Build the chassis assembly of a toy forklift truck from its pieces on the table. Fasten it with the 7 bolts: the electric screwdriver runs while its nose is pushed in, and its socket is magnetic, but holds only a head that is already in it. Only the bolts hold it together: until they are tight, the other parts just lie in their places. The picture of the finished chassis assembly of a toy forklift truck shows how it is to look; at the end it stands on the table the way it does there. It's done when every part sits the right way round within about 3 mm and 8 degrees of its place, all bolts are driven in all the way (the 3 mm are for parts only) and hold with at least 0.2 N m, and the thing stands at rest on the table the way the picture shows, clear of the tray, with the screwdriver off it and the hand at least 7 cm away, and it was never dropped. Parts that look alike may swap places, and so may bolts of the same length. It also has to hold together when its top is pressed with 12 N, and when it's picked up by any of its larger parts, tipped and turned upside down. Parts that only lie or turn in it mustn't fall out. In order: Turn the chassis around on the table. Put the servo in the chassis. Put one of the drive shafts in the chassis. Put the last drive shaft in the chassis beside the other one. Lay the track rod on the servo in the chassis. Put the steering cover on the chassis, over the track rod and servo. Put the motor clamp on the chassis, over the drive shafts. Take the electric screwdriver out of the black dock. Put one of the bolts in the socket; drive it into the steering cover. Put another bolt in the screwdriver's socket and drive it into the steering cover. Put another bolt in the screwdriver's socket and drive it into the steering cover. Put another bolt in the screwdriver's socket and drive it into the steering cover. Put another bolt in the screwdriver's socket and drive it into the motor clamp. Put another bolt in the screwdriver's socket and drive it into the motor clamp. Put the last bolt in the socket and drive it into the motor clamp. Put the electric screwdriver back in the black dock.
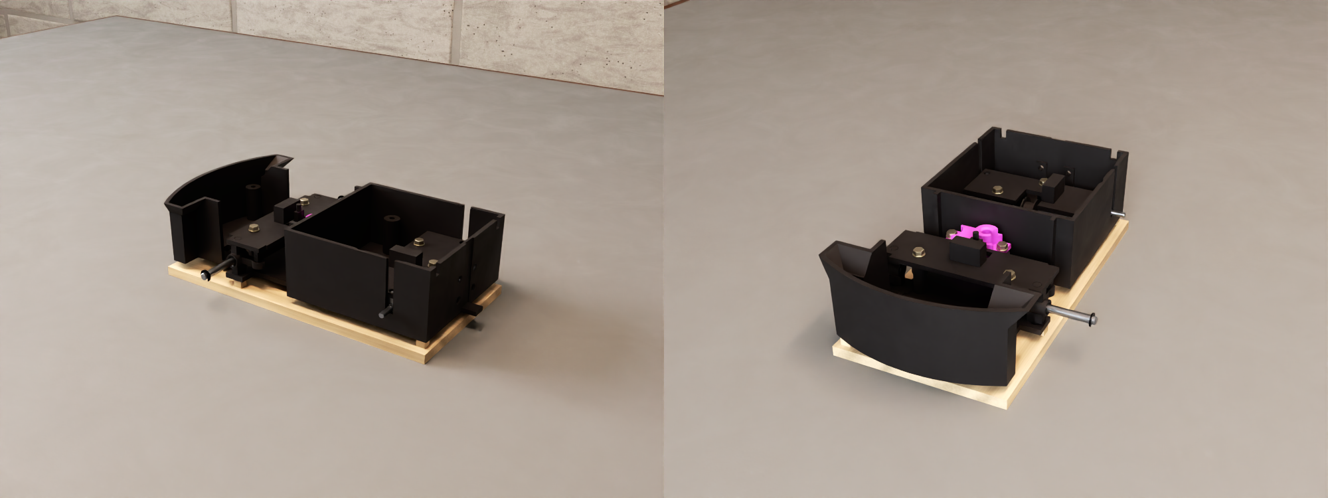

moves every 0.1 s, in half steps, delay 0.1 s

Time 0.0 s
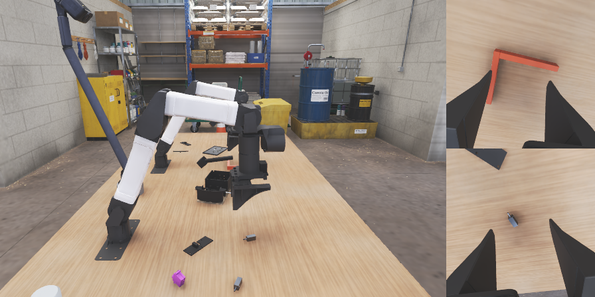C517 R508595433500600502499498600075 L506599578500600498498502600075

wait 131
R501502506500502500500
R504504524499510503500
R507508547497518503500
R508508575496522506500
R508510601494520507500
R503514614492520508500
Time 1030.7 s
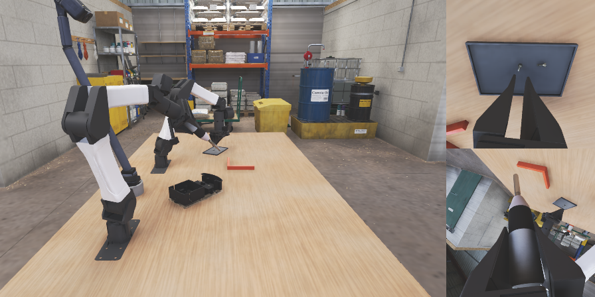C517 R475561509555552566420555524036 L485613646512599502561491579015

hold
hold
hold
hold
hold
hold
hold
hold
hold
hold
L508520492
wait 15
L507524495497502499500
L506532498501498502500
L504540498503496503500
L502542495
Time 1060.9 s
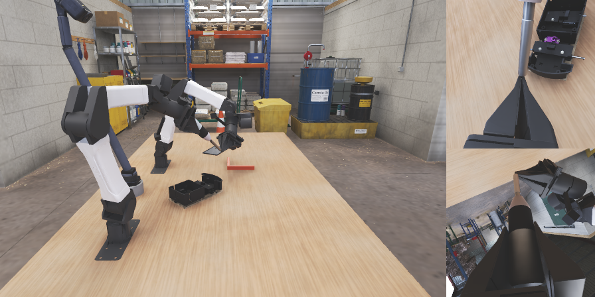C517 R478560507579545542470468590036 L496582522497558418432558544001

R512436512 L499496498499500498511
R512434512
L499496498
R512436512522502486500
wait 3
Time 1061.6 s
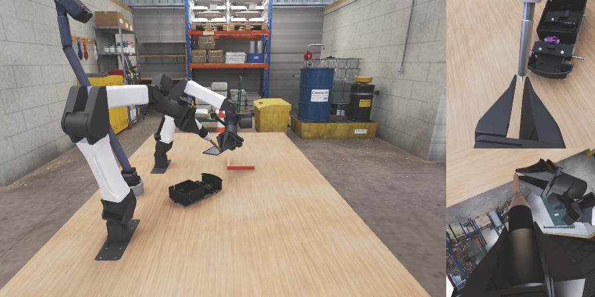C517 R477560507579545543470468590036 L496582523497558418432558544012

hold
L496496506500502500500
L494494516498504505500
L502492530
L515488539497502503500
L522486541497498503500
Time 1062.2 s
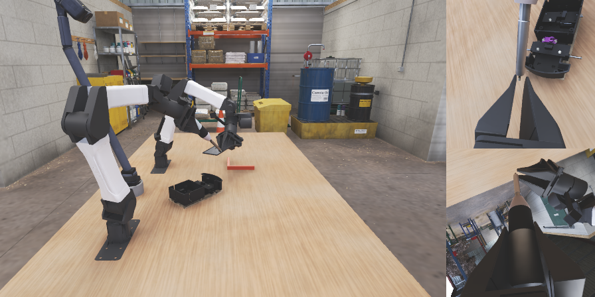C517 R477560507579545543470468590036 L496582525496558419432558545012

L516492528
hold
hold
hold
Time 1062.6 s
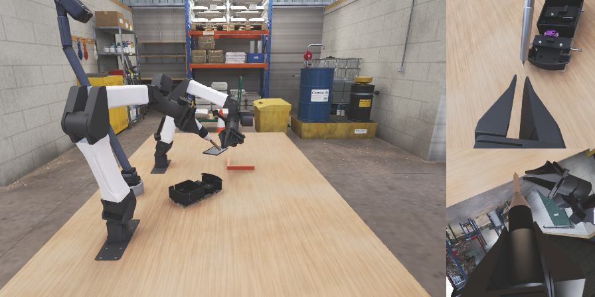C517 R477560507579545543470468590036 L498581529498558419431558543012

hold
hold
hold
hold
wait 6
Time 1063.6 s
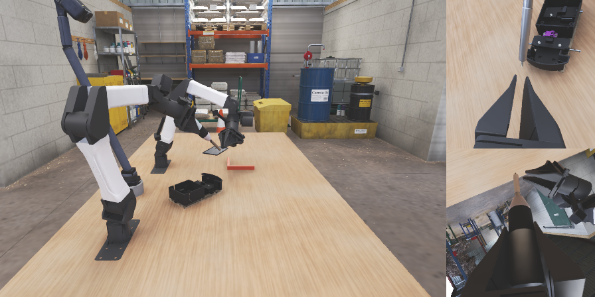C517 R477560507579545543470468590036 L498581529497558419431558544012

hold
hold
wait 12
R512436512
R499434507517496489500
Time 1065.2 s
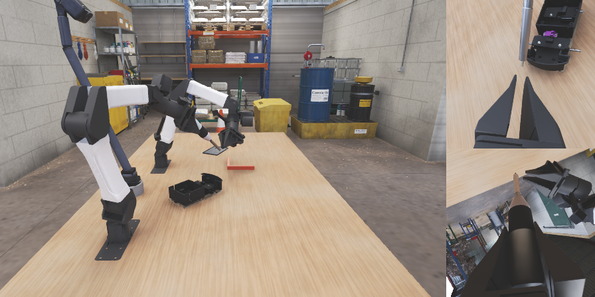C517 R477560507579545543469468590036 L498581529498558419431558544012

R485434500511488491500
R478436490503482492500
R477440477496476495500
R476440473491470495500
R478444473490466496500 L504500498496502502500
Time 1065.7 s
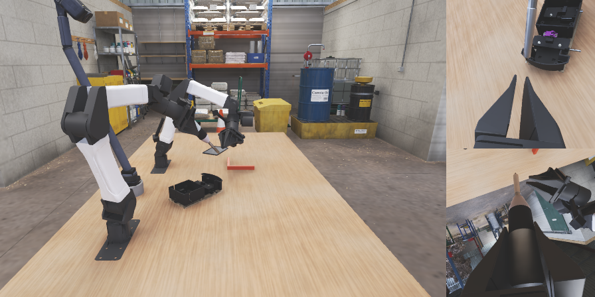C517 R475562505575550544464475590036 L498581529498558419431558544012

R478452473488462497500 L504518494506512489500
R477462471484460498500 L503540486518522475500
R472468470483458501500 L495558467527538462500
R467468473483454501500 L484570448534550453497
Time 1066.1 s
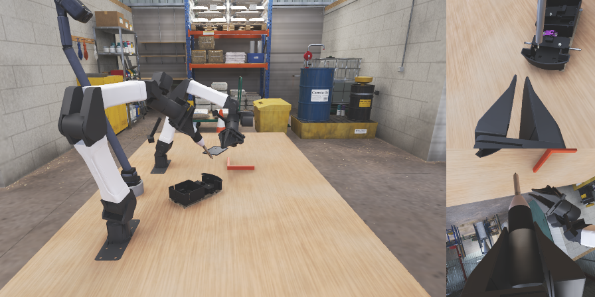C517 R472563501567557547454484587036 L498582528497559419434559546012

R462466473486452502500 L481572434536562446505
R459464470487450501500 L480570432534566442505
R457464466490450502500 L482568436533568438505
R457464464491448504500 L481566441531568439505
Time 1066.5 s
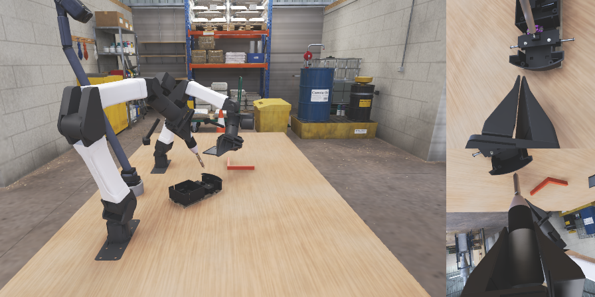C517 R467567496554569548438493579036 L492589519489570429460562567003

R455462465493448505500 L480566443529568440505
R454462468496448506500 L480562443527568441490
R453458470498450505500 L479556440523566442500
R457456475502454506500 L476548434520564446500
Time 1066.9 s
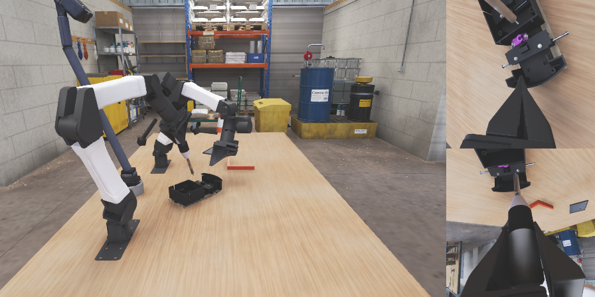C517 R461568489536579549422497563036 L484597508486581443504557582000

R466454482505462502500 L481538439515554454500
R477454488511470500500 L491530447510544463500
L505524465508528473500
hold
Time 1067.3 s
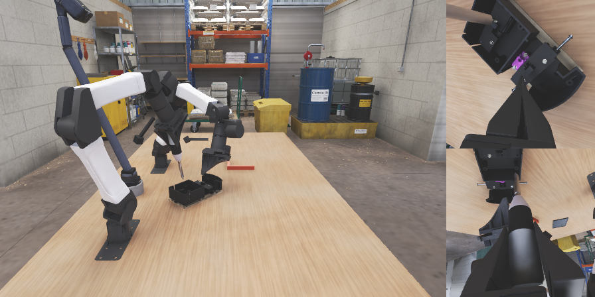C517 R456568486525583549414495552036 L477600499487586451533550580000

R498456505
hold
hold
hold
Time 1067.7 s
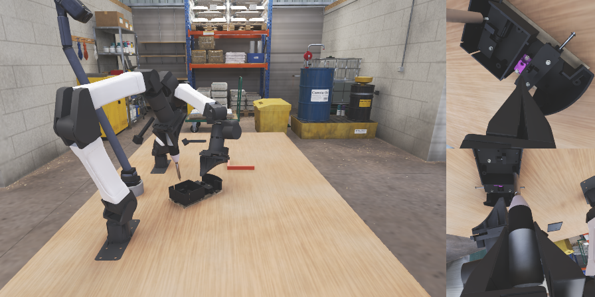C517 R455568484521584550412494548036 L477601498489588454540547579000

hold
hold
hold
hold
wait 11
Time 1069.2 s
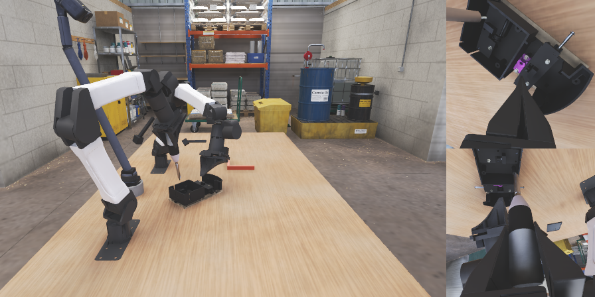C517 R455568484521584550412494548036 L477601498489588454541546579000

hold
hold
hold
hold
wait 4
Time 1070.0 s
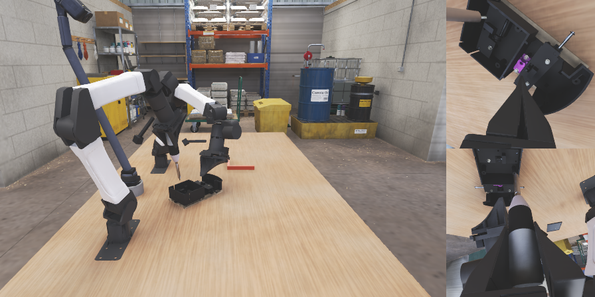C517 R455568484521584550412494548036 L477601498489588454541546579000

hold
hold
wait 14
R503458512 L517510493499502494500
R507464521519498490500 L514518492497500499500
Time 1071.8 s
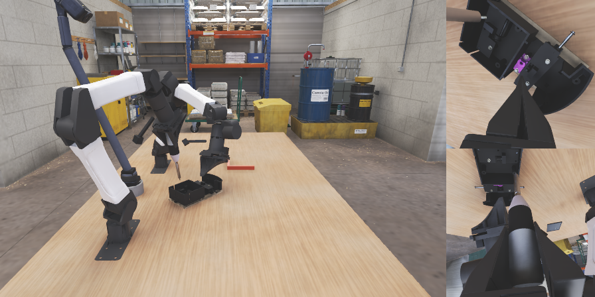C517 R455568484521584550412494548036 L477601498489588454541546579000

R511474530523500488500 L510528493494498502500
R511484532526502489500 L508538494496496506500
R511496532 L505548496497496508500
R509504531523500492500 L500550500
R506506530 L501548502499496509500
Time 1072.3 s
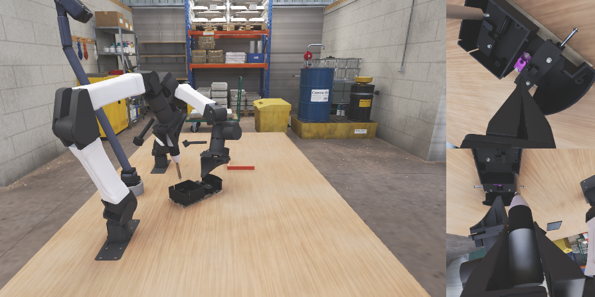C517 R455571485521583551412494548036 L478604498490588453540547579000

R505500533 L500550504503496507500
R503494533523498492500 L499554509508496508500
R503486532 L500562515511496506500
R503478532523498492500 L500566522516496506500
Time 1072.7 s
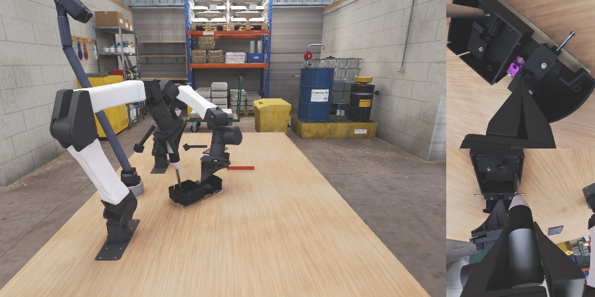C517 R454576485521584550412493548036 L478607498489588454539547579000

R504474531 L503576527519496505500
L503582532523496503500
R504470529 L503582532
hold
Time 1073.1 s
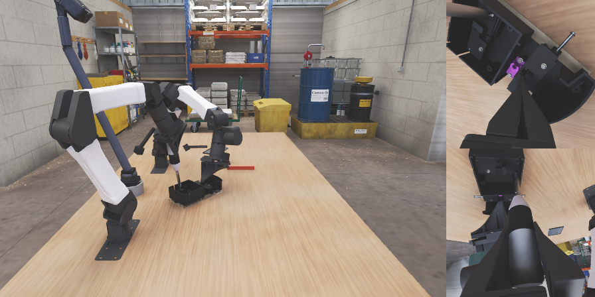C517 R454577485521584550412493548036 L478608499488588454539547579000

hold
hold
hold
hold
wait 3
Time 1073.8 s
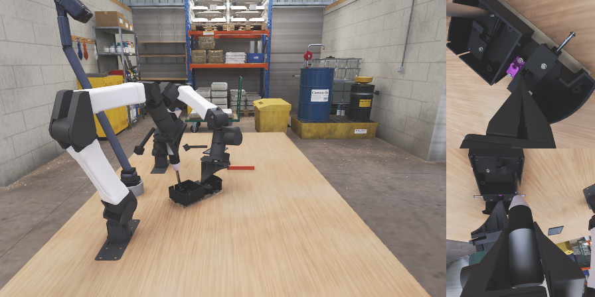C517 R454577485521584550412493547036 L478608499488588454539547579000

hold
hold
hold
hold
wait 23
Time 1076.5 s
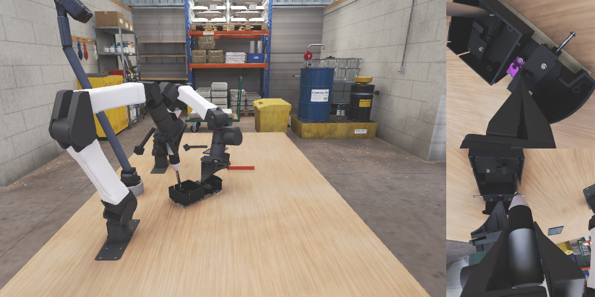C517 R454577485521584550412493547036 L478608499488588453539547579000

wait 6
R503470527521498493500
R505470526519496494500
R504470524517496495500
hold
R502470525518496497500
hold
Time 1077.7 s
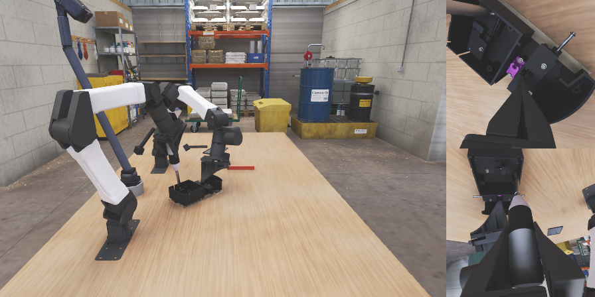C517 R454577485520584551412493547036 L478608499488588453539547579000

R504470524517496495500
R510470524516498491500
R511472521
hold
R513472521
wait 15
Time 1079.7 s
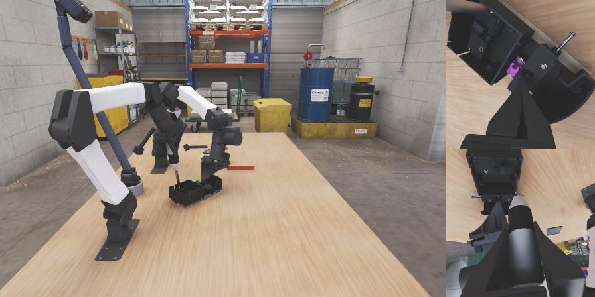C517 R454577485520584551412493547036 L478608499488588453539547579000

hold
hold
hold
hold
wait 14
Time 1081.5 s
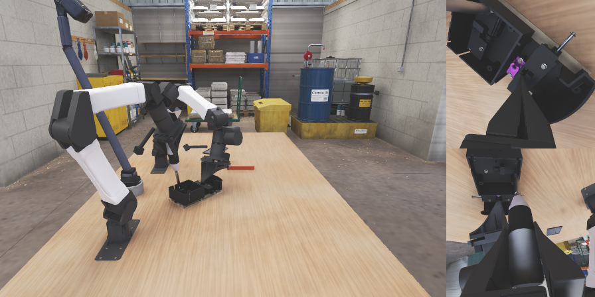C517 R454577485520584551412493547036 L478608499488588453539547579000

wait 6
R511472521515498489500
R513472521515496489500
R515472520514496487500
hold
R514470518514494487500
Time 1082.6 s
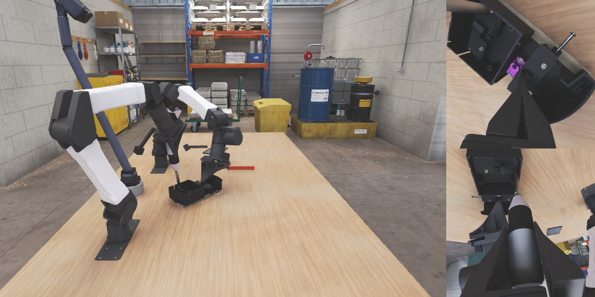C517 R454577485520584551412493547036 L478608499488588453539547579000

hold
hold
R512470519513498490500
R512470519514500492500
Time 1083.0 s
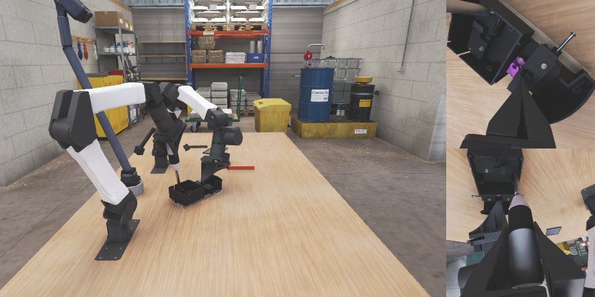C517 R454577485520584551411493546036 L478608499488588453538547579000

hold
hold
hold
hold
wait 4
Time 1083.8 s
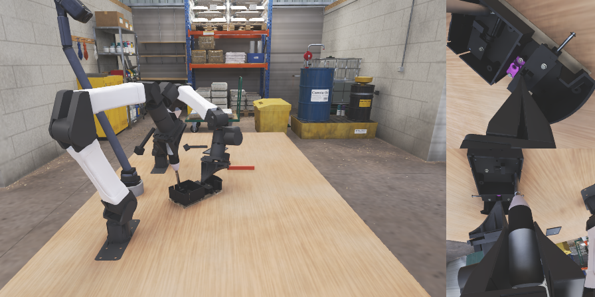C517 R454577485520584551412493546036 L478608499488588453538547579000

hold
hold
hold
hold
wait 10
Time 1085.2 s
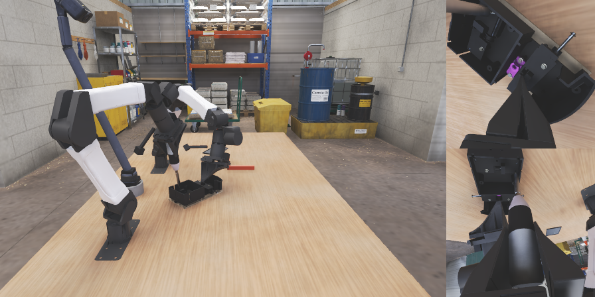C517 R454577485520584551412493546036 L478608499488588453538548579000

hold
hold
hold
hold
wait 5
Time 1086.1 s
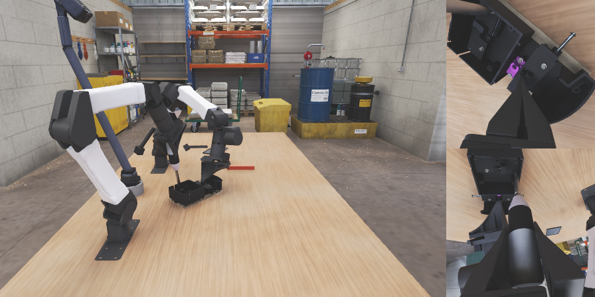C517 R454577485520584551412493546036 L478608499488588453538548579000

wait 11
R510472519
R514478522512500493500
R516486522508500494500
R513494516504500498500
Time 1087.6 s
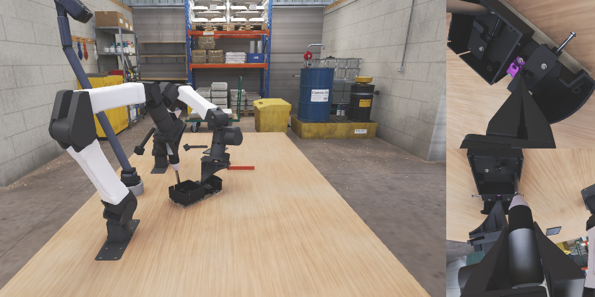C517 R454577485520584551412493546036 L478608499488588453538548579000

R507500510499500503500
R495502504497498508500
R483500496498498512500
R478500494497498514500
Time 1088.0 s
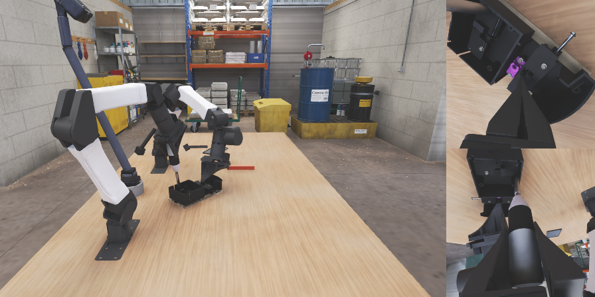C517 R455579485519585549412493546036 L478608499488588453538548579000

R475496491497498514500
R469498489498498516500
R467498488496498517500
hold
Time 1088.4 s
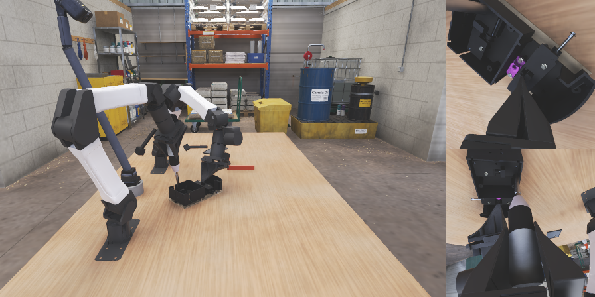C517 R454579485518586548411493546036 L478608499488588453538548579000

hold
hold
hold
R469498487
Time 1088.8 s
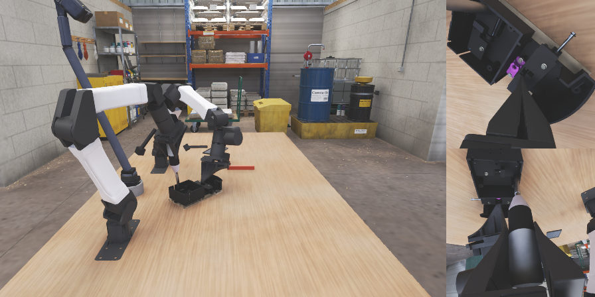C517 R454579485518586548411493546036 L478608499488588453538548579000

hold
hold
hold
hold
hold
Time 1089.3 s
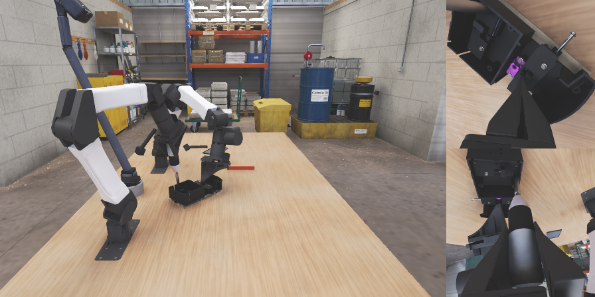C517 R454579485518586548411493546036 L478608499488588453538548579000

hold
hold
hold
hold
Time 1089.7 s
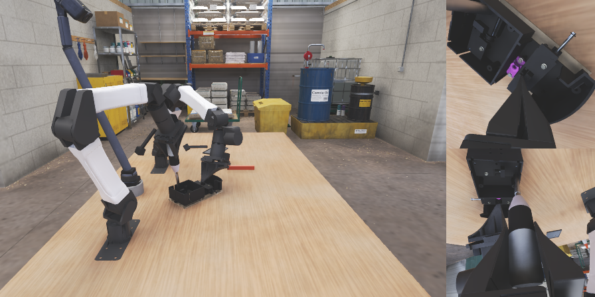C517 R454579485518586548411493546036 L478608499488588453538548579000

hold
hold
hold
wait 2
R469498487496498517500
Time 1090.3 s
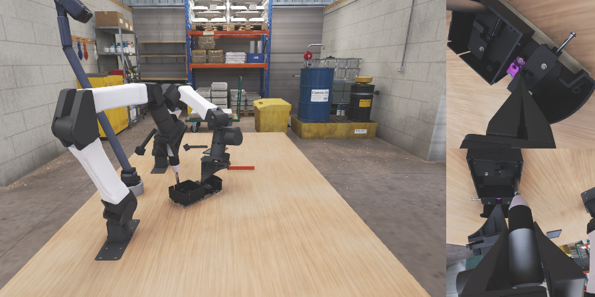C517 R454579485518586548411493546036 L478608499488588453538548579000

hold
L503582532525498502500
hold
hold
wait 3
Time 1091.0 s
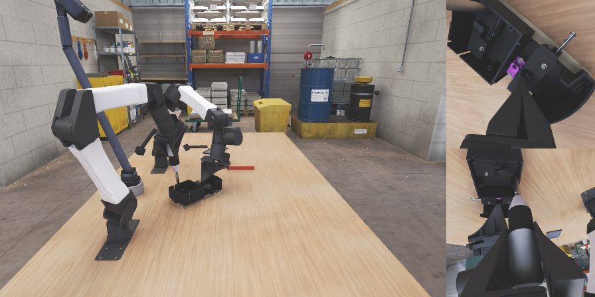C517 R454579485518586548411493546036 L478608499488587453538548579000

hold
hold
hold
hold
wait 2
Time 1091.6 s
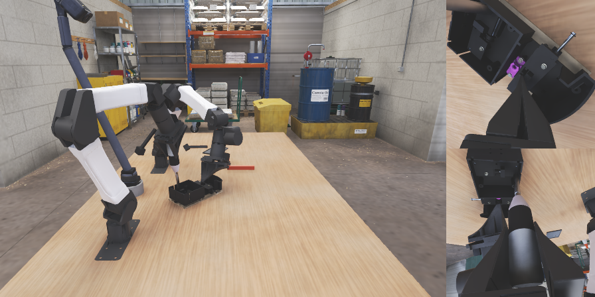C517 R454579485518586548411493546036 L478608499488587453538548579000

hold
hold
hold
hold
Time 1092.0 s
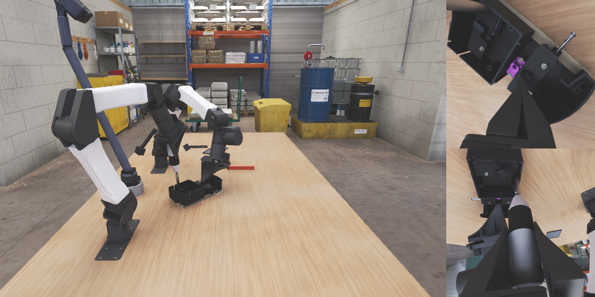C517 R454579485518586548411493546036 L478608499488587453538548579000

hold
hold
hold
hold
hold
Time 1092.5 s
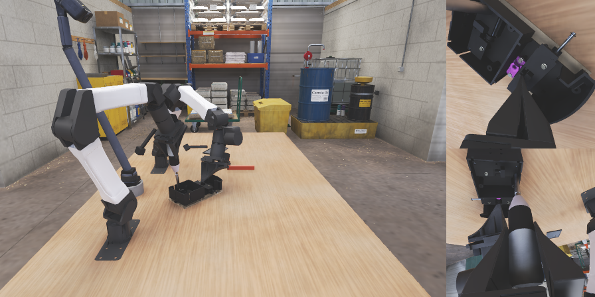C517 R454579485518586548411493546036 L478608499488587453538548579000

hold
hold
hold
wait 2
R470500487494500518500
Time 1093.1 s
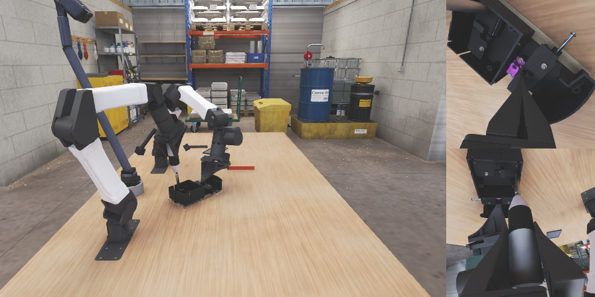C517 R454579485518586548411493546036 L478608499488587453538548579000

R474502485490500517500
R479502487487502516500
R485502489485504515500
R487500490484504513500
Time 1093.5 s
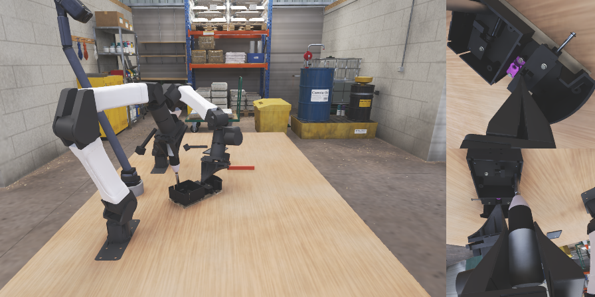C517 R455579486518586547411493546036 L478608499488587453538548579000

R490500491484506513500
R494500492484506513500
R497498493485506511500
R497496493485506511500
